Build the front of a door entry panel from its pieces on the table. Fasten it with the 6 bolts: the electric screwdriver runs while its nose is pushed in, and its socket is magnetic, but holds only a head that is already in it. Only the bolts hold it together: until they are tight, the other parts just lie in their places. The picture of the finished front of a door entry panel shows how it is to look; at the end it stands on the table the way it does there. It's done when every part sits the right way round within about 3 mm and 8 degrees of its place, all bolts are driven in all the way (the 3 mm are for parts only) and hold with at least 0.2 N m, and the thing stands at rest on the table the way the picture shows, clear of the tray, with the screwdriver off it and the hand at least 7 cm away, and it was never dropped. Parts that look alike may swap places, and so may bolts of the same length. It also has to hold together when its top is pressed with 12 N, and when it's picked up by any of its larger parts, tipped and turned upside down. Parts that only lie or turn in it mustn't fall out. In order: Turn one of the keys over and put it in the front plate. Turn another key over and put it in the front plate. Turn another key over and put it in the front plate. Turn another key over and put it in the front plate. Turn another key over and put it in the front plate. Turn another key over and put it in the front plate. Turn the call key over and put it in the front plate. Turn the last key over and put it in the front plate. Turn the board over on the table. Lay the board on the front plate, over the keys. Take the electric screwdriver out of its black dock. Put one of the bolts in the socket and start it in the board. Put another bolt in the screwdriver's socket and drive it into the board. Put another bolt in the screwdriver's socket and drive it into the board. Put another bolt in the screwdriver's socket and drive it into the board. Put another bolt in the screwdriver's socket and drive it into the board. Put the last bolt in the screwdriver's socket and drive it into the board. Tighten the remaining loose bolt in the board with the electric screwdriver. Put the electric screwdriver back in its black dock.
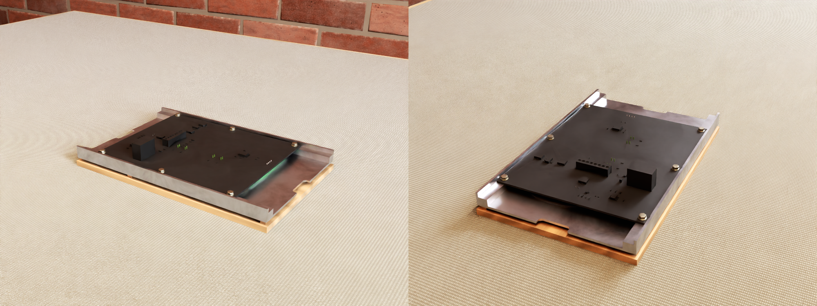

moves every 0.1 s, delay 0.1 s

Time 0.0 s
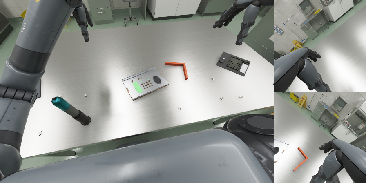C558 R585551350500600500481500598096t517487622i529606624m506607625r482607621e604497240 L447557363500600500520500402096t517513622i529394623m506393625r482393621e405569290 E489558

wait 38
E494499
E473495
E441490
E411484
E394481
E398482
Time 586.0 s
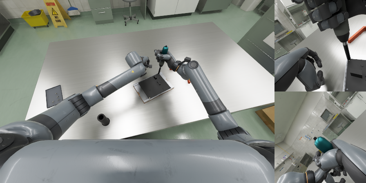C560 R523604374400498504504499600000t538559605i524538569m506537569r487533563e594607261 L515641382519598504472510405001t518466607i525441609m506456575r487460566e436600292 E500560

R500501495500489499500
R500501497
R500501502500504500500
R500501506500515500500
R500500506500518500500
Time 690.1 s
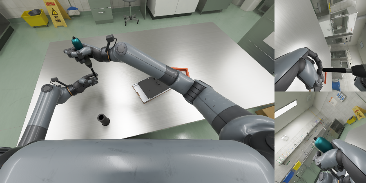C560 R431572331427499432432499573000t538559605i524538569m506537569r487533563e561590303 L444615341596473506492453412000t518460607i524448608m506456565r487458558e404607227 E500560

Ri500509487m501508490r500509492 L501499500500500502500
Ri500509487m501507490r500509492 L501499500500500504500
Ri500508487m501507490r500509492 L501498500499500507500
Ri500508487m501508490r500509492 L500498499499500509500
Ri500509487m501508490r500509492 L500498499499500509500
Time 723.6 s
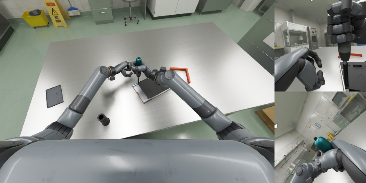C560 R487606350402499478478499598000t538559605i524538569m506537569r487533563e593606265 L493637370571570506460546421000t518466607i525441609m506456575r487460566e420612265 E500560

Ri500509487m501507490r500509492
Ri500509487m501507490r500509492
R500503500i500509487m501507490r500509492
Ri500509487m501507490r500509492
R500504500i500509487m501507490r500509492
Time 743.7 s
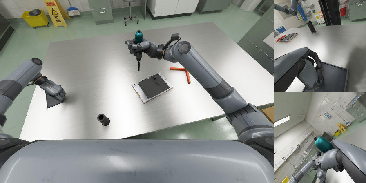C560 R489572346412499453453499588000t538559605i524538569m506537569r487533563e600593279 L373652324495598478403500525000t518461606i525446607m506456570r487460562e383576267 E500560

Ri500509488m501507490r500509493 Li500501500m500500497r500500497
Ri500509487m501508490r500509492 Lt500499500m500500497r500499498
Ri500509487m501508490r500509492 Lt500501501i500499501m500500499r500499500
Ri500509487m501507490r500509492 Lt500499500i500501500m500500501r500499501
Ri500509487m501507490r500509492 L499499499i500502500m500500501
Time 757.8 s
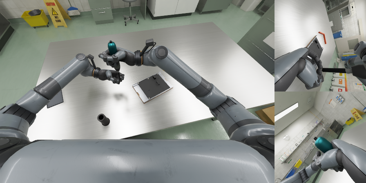C560 R466572325427499432432499573000t538559605i524538569m506537569r487533563e588596287 L477616335570490430436447444000t517459607i524448609m506456566r487458558e394588274 E500560

Ri500509487m501508490r500509492 L501502500495500495500
Ri500509487m501508490r500509492 L501502500494497493500
Ri500509487m501507490r500509492 L500502499493492492500
Ri500509487m501507490r500509492 L499501498495491494500
Ri500509487m501507490r500509492 L499500498498494497500
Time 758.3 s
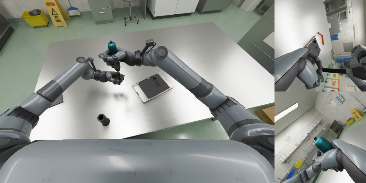C560 R466572325427499432432499573000t538559605i524538569m506537569r487533563e588596287 L477616335573475437435449444000t517459607i524448609m506456566r487458558e395592270 E500560

Ri500509487m501508490r500509492
Ri500509487m501508490r500509492 L501499500
Ri500509487m501507490r500509492 L501499500500500501500
Ri500509487m501507490r500509492 L501499499501499502500
Ri500509487m501507490r500509492 L500499499503498504500
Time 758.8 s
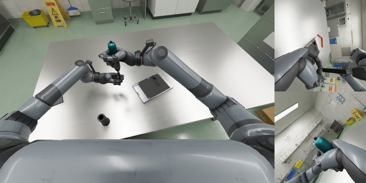C560 R466572325427499432432499573000t538559605i524538569m506537569r487533563e588596287 L477616335576475440437449442000t517459607i524448609m506456566r487458558e394592269 E500560

Ri500509487m501508490r500509492 L499499499504496506500
Ri500509487m501508490r500509492 L500499499505495507500e488488494
Ri500509487m501507490r500509492 L499499500505495507500
Ri500509487m501507490r500509492 L499499500504497505500
Ri500509487m501507490r500509492
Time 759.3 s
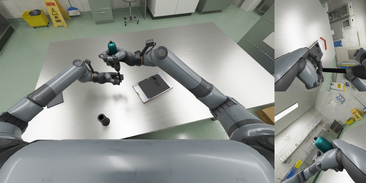C560 R466572325427499432432499573000t538559605i524538569m506537569r487533563e588596287 L477616335582488444447447434000t517459607i524448609m506456566r487458558e389587266 E500560

Ri500509487m501508490r500509492
Ri500509487m501508490r500509492
Ri500509487m501507490r500509492
Ri500509487m501507490r500509492 L501499499t501498500
Ri500509487m501507490r500509492 L500499499500500501500
Ri500509487m501508490r500509492 L500499500501501502500
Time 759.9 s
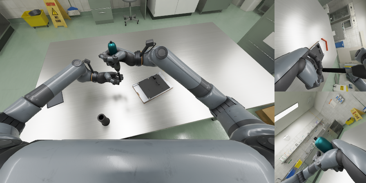C560 R466572325427499432432499573000t538559605i524538569m506537569r487533563e588596287 L477616335582489444448447433000t517459607i524448609m506456566r487458558e389587266 E500560

Ri500509487m501508490r500509492 L500499500
Ri500509487m501507490r500509492
Ri500509487m501507490r500509492
Ri500509487m501507490r500509492
Ri500509487m501508490r500509492
Ri500509487m501508490r500510493 Lt501499500
Ri500509487m501507490r500510493 Li500503498
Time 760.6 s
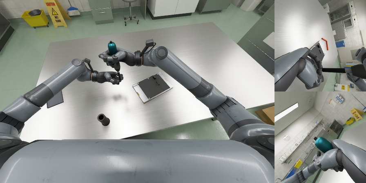C560 R466572325427499432432499573000t538559605i524538569m506537569r487533563e588596287 L477616335582491443448447433000t517459607i524448609m506456566r487458558e389586266 E500560

Ri500509487m501507490r500509492 Lm500500501r500501501
Ri500509487m501507490r500509492 L501501499t501500500i500502498m500500502r500501502
Ri500509487m501507490r500509492 L501504499i500501499m500500503r500501503
Ri500509487m501507490r500509492 L500507500m500500503
Ri500509487m501507490r500509492 L500507500r500500502
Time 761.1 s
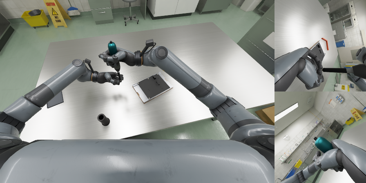C560 R466572325427499432432499573000t538559605i524538569m506537569r487533563e588596287 L477618335582491443448447433000t517459607i524447609m506456569r487459561e389587266 E500560

Ri500509487m501507490r500509492 L500508500m500500502
Ri500509487m501507490r500509492 L500507500
Ri500509487m501507490r500509492
Ri500509487m501507490r500509492 Lr500501501
Ri500509487m501507490r500509492
Ri500509487m501507490r500509492
Ri500509487m501507490r500509492
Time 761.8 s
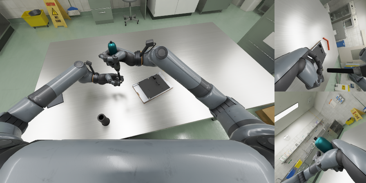C560 R466572325427499432432499573000t538559605i524538569m506537569r487533563e588596287 L477620335582491443448447433000t517459607i524447609m506456570r487460563e390588266 E500560

Ri500509487m501507490r500509492
Ri500509487m501507490r500509492
Ri500509487m501507490r500509492
Ri500509487m501507490r500509492
Ri500509487m501507490r500509492
Ri500509487m501507490r500509492
Ri500509487m501507490r500509492 L500499499500500499500i500502499
Ri500509487m501507490r500509492 L499496500498503491500t501497499i500504497m500500499r500499498
Ri500509487m501507490r500509492 L499493500496505483500m500500497
Ri500509487m501507490r500509492 L500493501497504486500r500500497
Ri500509487m501507490r500509492 L500495500498502494500m500500497r500499498
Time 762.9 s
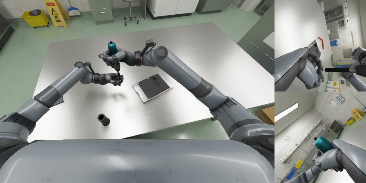C560 R466572325427499432432499573000t538559605i524538569m506537569r487533563e588596287 L477617335576475440436454438000t518459607i524447609m506456568r487459561e395593268 E500560

Ri500509487m501507490r500509492 L500496500r500499498
Ri500509487m501507490r500509492 L500497500
Ri500509487m501507490r500509492
Ri500509487m501507490r500509492
Ri500509487m501507490r500509492
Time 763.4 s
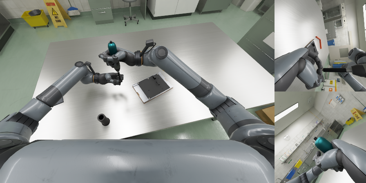C560 R466572325427499432432499573000t538559605i524538569m506537569r487533563e588596287 L477616335576474440435454439000t517459607i524447609m506456566r487458559e395593268 E500560

Ri500509487m501507490r500509492 Lm500500499
Ri500509487m501507490r500509492
Ri500509487m501507490r500509492
Ri500509487m501507490r500509492 L501499499
Ri500509487m501507490r500509492
Ri500509487m501507490r500509492 L502499499501499501500
Ri500509487m501507490r500509492 L502499499502499503500
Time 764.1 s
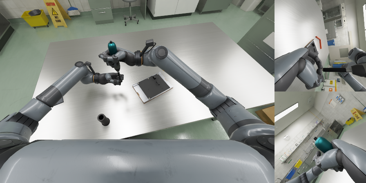C560 R466572325427499432432499573000t538559605i524538569m506537569r487533563e588596287 L477616335576475440436454438000t517459607i524447609m506456565r487458559e395593268 E500560

Ri500509487m501507490r500509492 L500499499504498505500
Ri500509487m501507490r500509492 L500499499505496506500
Ri500509487m501507490r500509492 L499498499505495507500
Ri500509487m501507490r500509492 L499498499504496507500
Ri500509487m501507490r500509492
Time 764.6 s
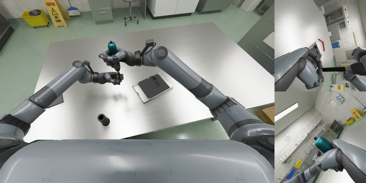C560 R466572325427499432432499573000t538559605i524538569m506537569r487533563e588596287 L477616335582488444446453431000t517459607i524447609m506456565r487458559e390589265 E500560

Ri500509487m501507490r500509492 L500500500501499501500
Ri500509487m501507490r500509492
Ri500509487m501508490r500509492
Ri500509487m501508490r500509492
Ri500509487m501507490r500509492 Lt501498499
Ri500509487m501507490r500509492 Lt501499500i500503498m500500501
Ri500509487m501507490r500509492 Lt500499500r500500501
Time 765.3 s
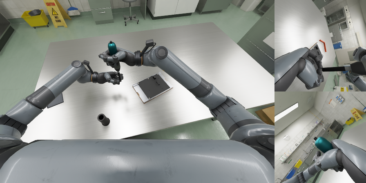C560 R466572325427499432432499573000t538559605i524538569m506537569r487533563e588596287 L477616335582490444447453430000t517459607i524447609m506456565r487458559e390589264 E500560

Ri500509487m501507490r500509492 L500502500m500500502r500501501
Ri500509487m501507490r500509492 L500504500i500502498m500500502r500501502
Ri500509487m501507490r500509492 L500507499t501500500i500502499m500500502
Ri500509487m501507490r500509492 L500508499m500500502r500500502
Ri500509487m501507490r500509492 L500508500i500500501m500500502
